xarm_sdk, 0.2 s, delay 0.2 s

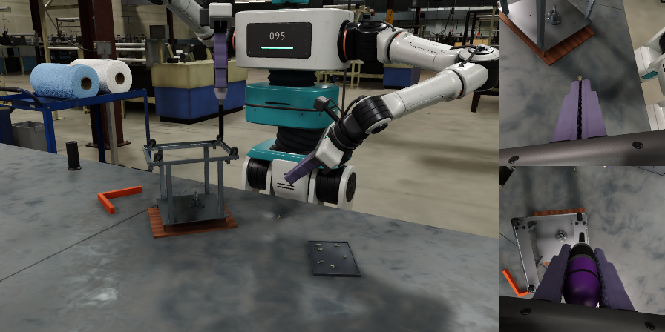R 443 5 365, 1 0 -100, 82 57 1, 33. L 382 164 144, -17 -72 -67, -93 -10 35, 2. Base. Camera 1268 562 459, -83 -48 -29, -50 86 0
right.set_servo_cartesian([443.1, 4.6, 365.1, 179.7, 0.4, 124.7])
right.set_gripper_position(216)
left.set_servo_cartesian([382.4, 163.6, 143.9, 152.6, -41.2, -65.2])
left.set_gripper_position(12)
base.move(0.0, 0.0, 0.0)

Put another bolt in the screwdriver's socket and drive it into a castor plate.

right.set_servo_cartesian([375.0, 62.2, 358.5, 179.8, 0.0, 146.1])
right.set_gripper_position(151)
left.set_servo_cartesian([353.7, 115.0, 187.8, 163.2, -68.3, -85.3])
left.set_gripper_position(0)
base.move(-0.2, 0.0, 0.0)
